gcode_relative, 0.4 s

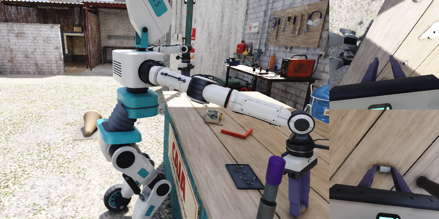R 255 -847 18, 4 -19 -98, -98 -20 0, 53. L 477 187 164, 5 -1 -100, 93 37 5, 39. Base. Camera -343 -1133 479, 42 85 -31, 90 -44 3

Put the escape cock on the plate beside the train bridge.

T1 G91 G1 X-0.1 Y0.1 Z-2.7 A0.0 B0.0 C0.0 S13.0
